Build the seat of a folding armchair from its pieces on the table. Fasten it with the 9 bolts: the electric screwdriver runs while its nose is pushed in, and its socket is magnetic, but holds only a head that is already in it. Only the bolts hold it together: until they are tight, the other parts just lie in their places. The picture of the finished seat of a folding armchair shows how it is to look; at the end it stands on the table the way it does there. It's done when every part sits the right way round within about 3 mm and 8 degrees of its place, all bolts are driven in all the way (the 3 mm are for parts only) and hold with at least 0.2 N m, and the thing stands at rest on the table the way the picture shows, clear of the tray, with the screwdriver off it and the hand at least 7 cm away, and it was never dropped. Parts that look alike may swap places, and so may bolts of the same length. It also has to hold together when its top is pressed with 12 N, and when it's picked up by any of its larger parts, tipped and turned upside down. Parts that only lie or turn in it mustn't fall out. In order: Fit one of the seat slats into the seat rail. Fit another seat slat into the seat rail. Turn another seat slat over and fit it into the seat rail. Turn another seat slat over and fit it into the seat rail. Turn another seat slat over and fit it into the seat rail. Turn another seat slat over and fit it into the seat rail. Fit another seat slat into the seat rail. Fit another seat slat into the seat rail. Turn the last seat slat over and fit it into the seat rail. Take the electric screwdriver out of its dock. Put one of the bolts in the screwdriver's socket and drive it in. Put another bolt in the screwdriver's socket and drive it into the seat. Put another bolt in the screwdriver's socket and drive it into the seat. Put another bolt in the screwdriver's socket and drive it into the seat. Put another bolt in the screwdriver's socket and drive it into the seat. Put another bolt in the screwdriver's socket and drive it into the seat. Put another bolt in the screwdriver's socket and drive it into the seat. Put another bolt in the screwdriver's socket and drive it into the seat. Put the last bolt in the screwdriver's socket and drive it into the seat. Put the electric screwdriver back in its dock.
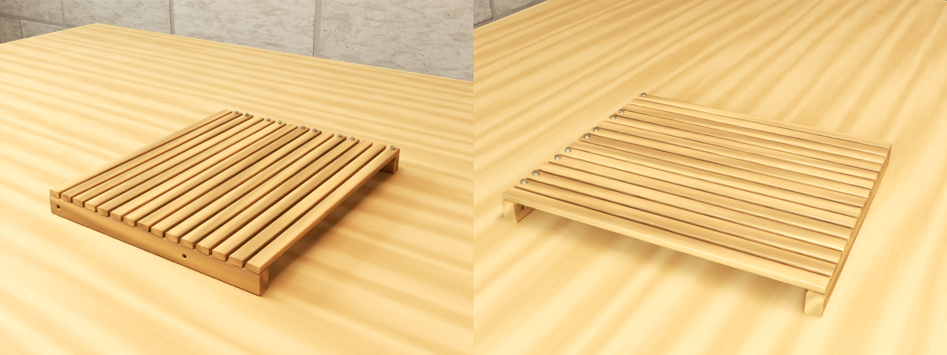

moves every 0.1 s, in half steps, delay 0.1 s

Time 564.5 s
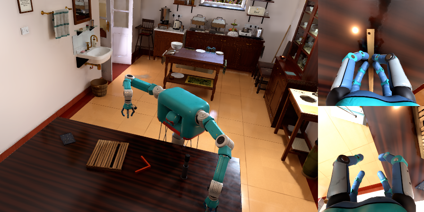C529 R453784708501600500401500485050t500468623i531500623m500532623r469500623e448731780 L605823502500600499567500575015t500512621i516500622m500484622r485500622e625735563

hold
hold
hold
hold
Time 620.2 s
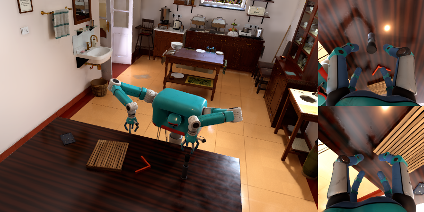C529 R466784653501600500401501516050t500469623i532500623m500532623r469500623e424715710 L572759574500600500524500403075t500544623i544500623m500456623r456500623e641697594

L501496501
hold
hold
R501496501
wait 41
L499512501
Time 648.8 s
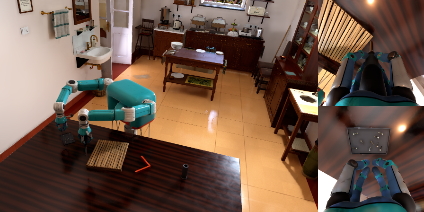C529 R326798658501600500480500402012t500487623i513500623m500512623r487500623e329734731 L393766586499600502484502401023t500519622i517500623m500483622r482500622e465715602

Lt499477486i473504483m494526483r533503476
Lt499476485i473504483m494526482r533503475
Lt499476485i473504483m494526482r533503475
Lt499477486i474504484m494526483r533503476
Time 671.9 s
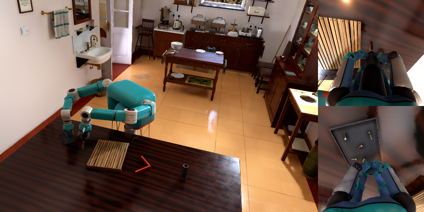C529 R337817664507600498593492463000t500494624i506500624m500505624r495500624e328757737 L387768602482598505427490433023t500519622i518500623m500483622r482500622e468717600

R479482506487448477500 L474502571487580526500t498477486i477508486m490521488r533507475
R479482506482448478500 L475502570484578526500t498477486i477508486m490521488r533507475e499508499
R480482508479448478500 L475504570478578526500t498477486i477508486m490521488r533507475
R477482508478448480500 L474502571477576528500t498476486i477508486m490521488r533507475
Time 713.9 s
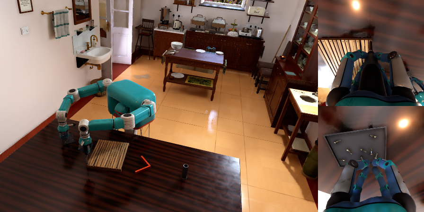C529 R330814654500600499467499406012t500488623i513500623m500513623r488500623e332753727 L394786585499600503424501435023t500519622i519500622m500483622r483500622e464728599

L501508501i468509478m498522487r530509479
L503508500i468509478m498522487r530509479
L504510502i468509478m498522487r530509479
L503510503i468509478m498522487r530509479
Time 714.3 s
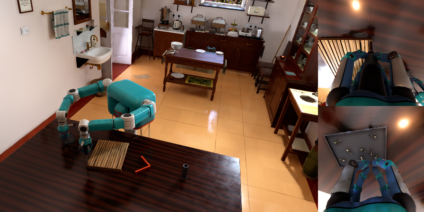C529 R330814654500600499467499406012t500488623i513500623m500513623r488500623e332753727 L394786585499600503424501435023t500519622i519500622m500483622r483500622e464728599

L500508503i468509478m498522487r530509479
Li468509478m499522487r530509479
L499508501i468509478m499522487r530509479
L500510500i468509478m499522487r530509479
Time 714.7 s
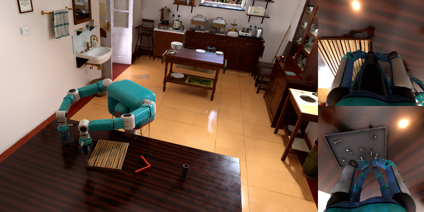C529 R330814654500600499467499406012t500488623i513500623m500513623r488500623e332753727 L393786585499600503424501435022t500519622i519500622m500483622r483500622e464728599

Li468509478m499523487r530509479
Li468509478m499523487r530509479
Li468509478m499523487r530509479
L504508502i468509478m499523487r530509479
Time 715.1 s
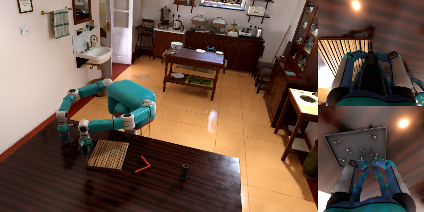C529 R330814654500600499467499406012t500488623i513500623m500513623r488500623e332753727 L393787585499600503424501435022t500518622i519500622m500483622r483500622e464729599

Li468509478m499523487r530509479
L501508501i468509478m499522487r530509479
Li468509478m499522487r530509479
Li468509478m499522487r530509479e500518497
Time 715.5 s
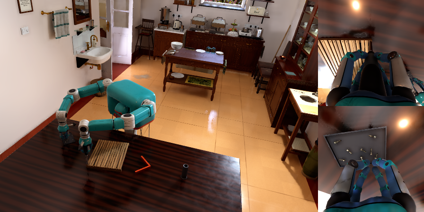C529 R330814654501600499467499406012t500488623i513500623m500513623r488500623e332753727 L393787585499600503424501435022t500519622i519500622m500483622r483500622e464729599

Re500496497 Li468509478m499523487r530509480
Li468509478m499522487r530509480e503510497
L504508502500500503500t500478487m500530479r530500479
L508512506497500506500
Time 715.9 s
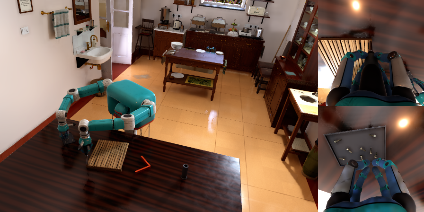C529 R330814654500600499467499406012t500488623i513500623m500513623r488500623e332753727 L394787585499600503424501435022t500519622i519500622m500483622r483500622e464729599

L508510509494500505500
L510510510494500505500
L507512507497500506500
Lm500529480
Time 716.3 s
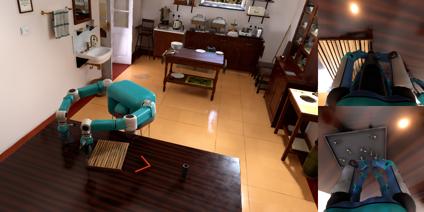C529 R330814654500600499467499406012t500488623i513500623m500513623r488500623e332753727 L395787587495600498424495435022t500519622i519500622m500483622r483500622e468729597

L503512500
hold
L501514501
hold
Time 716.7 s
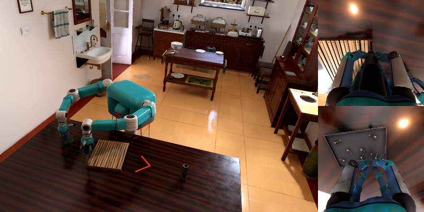C529 R330814654500600499467499406012t500488623i513500623m500513623r488500623e332753727 L395787587494600498424494435022t500519622i519500622m500483622r483500622e470729597

hold
hold
hold
hold
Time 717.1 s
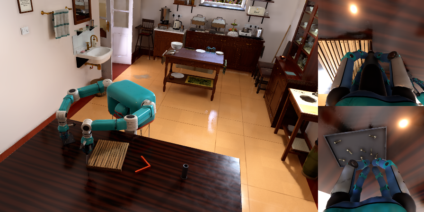C529 R330814654500600499467499406012t500488623i513500623m500513623r488500623e332753727 L395787587494600498425494435022t500519622i519500622m500483622r483500622e470729597

hold
hold
hold
L501514501
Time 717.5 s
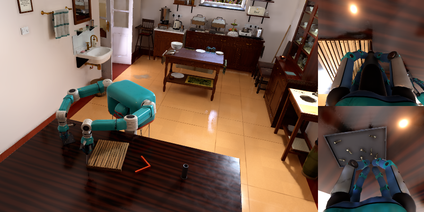C529 R330814654500600499467499406012t500488623i513500623m500513623r488500623e332753727 L395787587494600498425494435022t500519622i519500622m500483622r483500622e470729597

hold
hold
hold
hold
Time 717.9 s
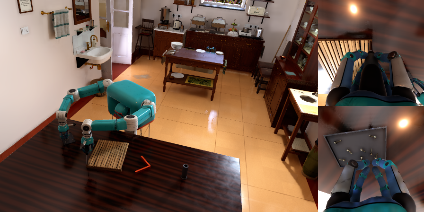C529 R330814654500600499467499406012t500488623i513500623m500513623r488500623e332753727 L395788587494600498425494435022t500519622i519500622m500483622r483500622e470729596

hold
hold
hold
hold
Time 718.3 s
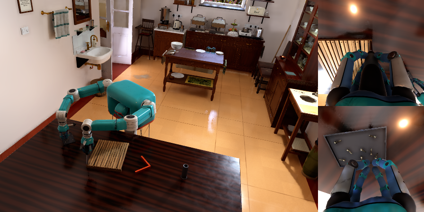C529 R330814654500600499467499406012t500488623i513500623m500513623r488500623e332753727 L395788587494600498425494434022t500519622i519500622m500483622r483500622e470729596

Li468501478r530501479
Li468501478r530501479e502530496
Re503496497 Li468501478r530501479
hold
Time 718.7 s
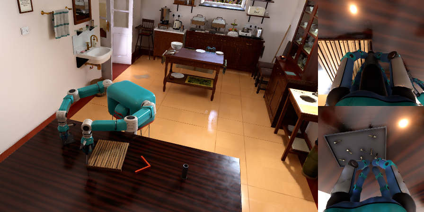C529 R330815654500600499467499406012t500488623i513500623m500513623r488500623e331754727 L395788587494600498425494434022t500519622i519500622m500483622r483500622e470731596

hold
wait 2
L501514499
hold
hold
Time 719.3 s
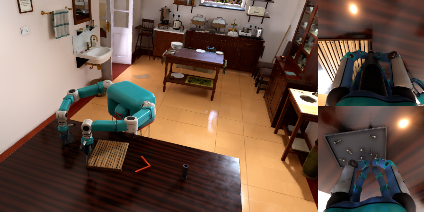C529 R330814654500600499467499406012t500488623i513500623m500513623r488500623e331754727 L395788587494600498425494435022t500519622i519500622m500483622r483500622e470732596

hold
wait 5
Le500518497
hold
Lt500481489i471500482m500526483r527500483
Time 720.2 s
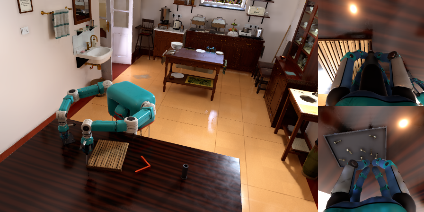C529 R330815654500600499467499406012t500488623i513500623m500513623r488500623e331755727 L395788587494600498425494435022t500519622i519500622m500483622r483500622e470733596

Lt500485493i477500488m500520489r521500489
Lt500488495i482500491m500515492r516500492
Lt500491497i485500494m500512495r513500494
Lt500492497i488500495m500509496r510500495
L503514500t500494497i489500496m500508497r508500496
Lt500495498i491500497m500506497r507500497
Li492500497m500505498r506500498
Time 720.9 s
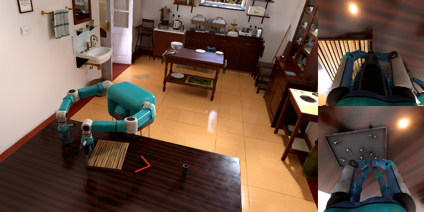C529 R330814654500600499467499406012t500488623i513500623m500513623r488500623e331755727 L395788587494600498424494435025t500520623i520500623m500482622r482500622e470733596

Lt500496498
Li493500497m500504498r505500498
Lt500496499i493500498m500504499
hold
Li494500498r504500498
Lm500504499
Lr504500499
Lt500497499e500518497
hold
Lt500496498i493500498m500504498r505500498
Lt500490495i484500493m500513493r514500493
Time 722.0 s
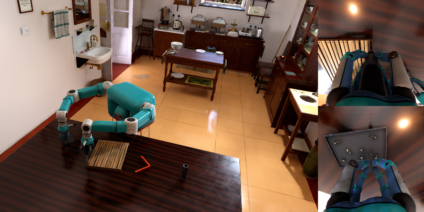C529 R330815655500600499467499406012t500488623i513500623m500513623r488500623e330756727 L395788587494600498424494435025t500520623i520500623m500482622r482500622e470735596

Lt500482491i473500485m500524486r525500486
Lt500477487i467500478m500530480r531500479
Li467500478
L501508499
L501500499
L503496500
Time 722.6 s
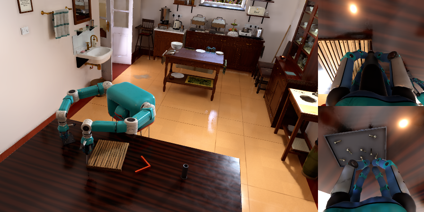C529 R330814654500600499467499406012t500488623i513500623m500513623r488500623e330756727 L395788587494600498424494435023t500519622i519500622m500484621r483500622e470735596

hold
hold
hold
hold
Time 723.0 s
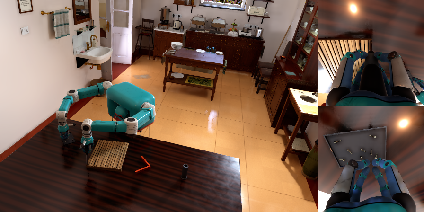C529 R330814654501600499467499406012t500488623i513500623m500513623r488500623e330756727 L395787587494600499424495435023t500519622i519500622m500484621r483500622e470734596

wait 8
Lt500477486i467500477
hold
hold
hold
hold
Lm501528481
Lm501528481
Li467501477m501528481
Li467501477m501528481
Li467501477m501528481
Li467501477m501528481r529501480
Li467501477m501528481r529501480
Li467501477m501528481r529501480
Li467501477m501528481r530501480
Li467501477m501528481r530501480
Li467501477m501528481r529501480
Li467501477m501528481r530501480
Li467501477m501528482r530501480
Li467501477m501528482r530501480
Lm501528481r530501479
Li467501477m501528481r530501479
Li467501476m501528481r530501479
Li467501476m501528481r530501479
Li467501476m501528481r530501479
Li467501477m501528481r530501479
Li467501477m501528481r530501479
Li467501476m501528481r530501479
Li467501476m501528481r530501479
Li467501476m501528481r530501479
Li467501476m501528481r530501479
Li467501476m501528481r530501479
Li467501476m501528481r530501479
Li467501476m501528481r530501479
Li467501476m501528481r530501479
Li467501476m501528481r530501479
Li467501476m501528481r530501479
Li467501476m501528481r530501479
Li466501476m502528481r530501479
Li466501476m502528481r530501479
Li466501476m502528481r530501479
Li466501476m502528481r530501479
Li466501476m502528481r530501479
Li466501476m502528481r530501479
Li466501476m502528481r530501479
Li466501476m502528481r530501479
Li466501476m502528481r530501479
Li466501476m502528481r530502479
Li466501476m502528481r530502479
Li466501476m502528481r530502479
Li466502476m502528481r530502479
Li466502476m502528481r530502479
Li466502476m502528482r530502479
R510502505 Li466502476m502528482r530502479
R521508508 Li466502476m502528482r530502479
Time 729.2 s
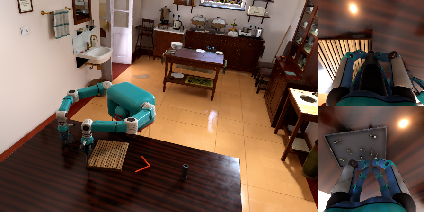C529 R330814654501600499467499406012t500488623i513500623m500513623r488500623e330756727 L395787587494600499424495435023t500519622i519500622m500484622r483500622e470734596

R528516512500502500500 Li466502476m502528481r530502479
R529520514 Li466502476m502528481r530502479
R522518512 Li466502476m502528481r530502479
R513516507 Li466502476m502528482r530502479
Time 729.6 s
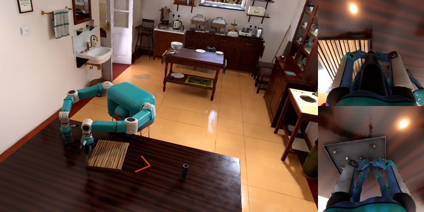C529 R335818656500600499466499406012t500488623i513500623m500513623r488500623e330758729 L395787587494600499424495435023t500519622i519500622m500484622r483500622e470734596

R506514503 Li466502476m502528482r530502479
R503512500 Li466502476m502528482r530502479
R500508500 Li466502476m502528482r530502479
Li466502476m502528481r530502479
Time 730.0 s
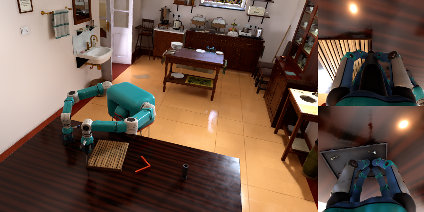C529 R336821657501600499466499406012t500488623i513500623m500513623r488500623e330760730 L395787587494600499424495435023t500519622i519500622m500484622r483500622e470734596

Li466502476m502528481r530502479
Li466502476m502528482r530502479
Li466502476m502528482r530502479
Li466502476m502528482r530502479
Li466502476m502528482r530502479
Li466502476m502528482r530502479
R501500501 Li466502476m502528482r530502479
R501502501 Li466502476m502528482r530502479
R501502501 Li466502476m502528482r530502479
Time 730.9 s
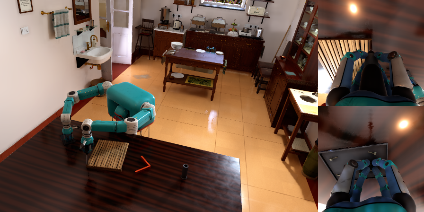C529 R336822657501600499466499406012t500488623i513500623m500513623r488500623e330760730 L395787587494600499424495435023t500519622i519500622m500484622r483500622e470734596

R503502500t500505500i494500500m500495500r505500500 Li466502476m502528482r530502479
Li466502476m502528482r530502479
R500502500t500505500i494500500m500495500r505500500 Li466502476m502528482r530502479
Rt500505500i494500500m500494500r505500500 Li466502476m502528482r530502479
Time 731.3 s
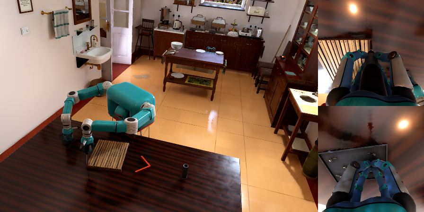C529 R337823657501600499466499406004t500491623i508500624m500509623r491500623e330761730 L395787587494600499424494435022t500519622i519500622m500484622r483500622e470734596

Rt500506500m500494500r506500500 Li466502476m502528482r530502479
Rt500505497i493500496m500493496r507500496 Li466502476m502527482r530502479
Rt500511494i485500492m500485492r515500492 Li466502476m502527482r530502479
R500504503t500516491i478500487m500480487r520500487 Li466502476m503527482r530502479
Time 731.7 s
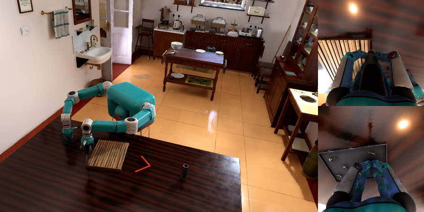C529 R337822657501600499466499406000t500493624i507500624m500506624r494500624e330760729 L395787587494600499424494435022t500519622i519500622m500484622r483500622e470734596

R500502503 Li466502476m503527482r529502479
Li466502476m503527482r529502479
Li466502476m503527482r529502480
R500502503i479500487 Li466502476m503527482r529502480
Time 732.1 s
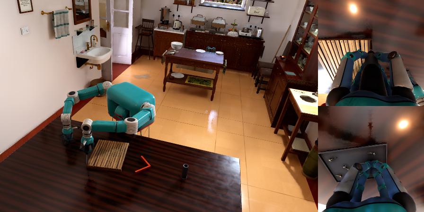C529 R337822657501600499466499406000t500494624i506500625m500505624r495500624e330760729 L395787587494600499424494435023t500519622i519500622m500484622r483500622e470734596

Li466502476m503527482r529502480
Li466502475m503527482r529502479
Li466502475m503527482r529502479
Li466502476m503527482r529502480
Li466502476m503527482r529502480
Li466502475m503527482r529502479
Li466502475m503527482r529502479
Li466502476m503527482r529502480
Li466502476m503527482r529502480
Re515568505 Li466502475m503527482r529502479
Li466502475m503527482r529502479
R498502504501502499500 Li466502475m503527482r529502479
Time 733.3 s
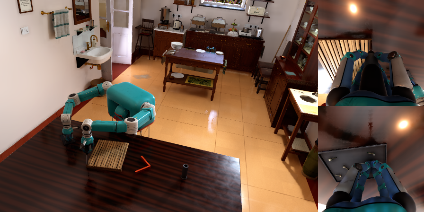C529 R337822657501600499466499406000t500494624i506500625m500505624r494500624e331766730 L395787587494600499424494435023t500519622i519500622m500484622r483500622e470734596

R499496501 Li466502476m503527482r529502480
Li466502475m503527482r529502480
R499502501 Li466502475m503527482r529502480
Li466502476m503527482r529502480
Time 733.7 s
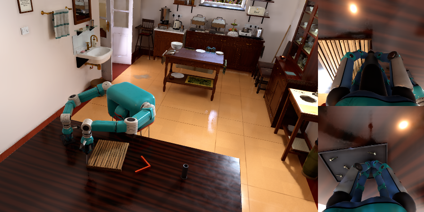C529 R336822657501600500466500406000t500494625i506500625m500505624r494500624e332769730 L395787587494600499424495435023t500519622i519500622m500484622r483500622e470734596

Li466502475m503527482r529503480
Li466502475m503527482r529503480
Li466502476m503527483r529503480
Li466502476m503527483r529503480
Li466502475m503527482r529503480
Li466502475m503527482r529503480
Li466502476m503527483r529503480
Li466502476m503527483r529503480
Li466502475m503527482r529503480
Li466502475m503527482r529503480
Li466502476m503527483r529503480
Li466502476m503527483r529503480
Li466502475m503527483r529503480
Li466502475m503527483r529503480
Li466503475m503527483r529503480
Li466503476m503527483r529503480
Li466503476m503527483r529503480
Li466503475m503527483r529503480
Li466503475m503527483r529503480
Li466503475m503527483r529503480
Li466503475m503527483r529503480
Li466503475m503527483r529503480
Li466503475m503527483r529503480
Li466503475m503527483r529503480
Li466503475m503527483r529503480
Li466503475m503527483r529503480
Li466503475m503527483r529503480
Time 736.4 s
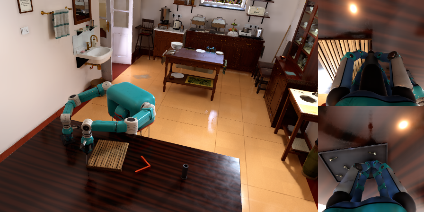C529 R336822657501600499466500406000t500494625i506500625m500505624r494500624e332769730 L395787587494600499424494435023t500519622i519500622m500484622r483500622e470734596

Li466503475m503527483r529503480
Li466503475m503527483r529503480
Li466503475m503527483r529503480
Li466503475m503527483r529503480
Li466503475m503527483r529503480
Li466503475m503527483r529503480
Li466503475m503527483r529503480
Li466503475m503527483r529503480
Li466503475m503526483r529503480
Li466503475m503526483r529503480
Li466503475m503526483r529503480
Li466503475m503526483r529503480
Li466503475m503526483r529503480
R501498501 L504502499500500503500i466503475m503526483r529503480
R501488501 L514502498503500511500i466503475m503526483r529503480
R500478503500498500500 L526504495505500520500i466503475m503526483r529503480
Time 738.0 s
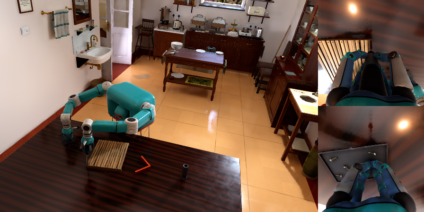C529 R337822657501600499466500406000t500494625i506500625m500505624r494500624e332769730 L395787587493600498424494435023t500519622i519500622m500483622r483500622e471734595

R499474501500494500500 L534506492508500526500t501477486i466503475m503526483r528503481
R497478503499484499500 L538508491509500530500i466503475m503526483r529503481
R496484504497466494500 L540512490509500533500t501477486i466503475m503526483r529503481
R493488507496448490500 L541514491509500533500t501477486i465503474m503526483r529503480
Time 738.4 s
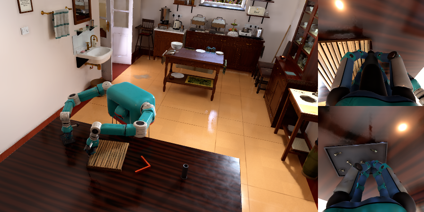C529 R336818658502600499475500403000t500494625i506500625m500505624r494500624e331767731 L402788585472596504427482434023t500519622i519500622m500484622r483500622e486736591

R491490508493438487500 L537514493509500530500t501477486i465503474m503526483r529503480
R490492510490432487500 L530512494506500524500i465503474m503526483r529503480
R487490510488430487500 L518506496502500514500i466503475m503526484r529503481
R487488510486430488500 L509496497503500506500t501477486i466503475m503526483r529503480
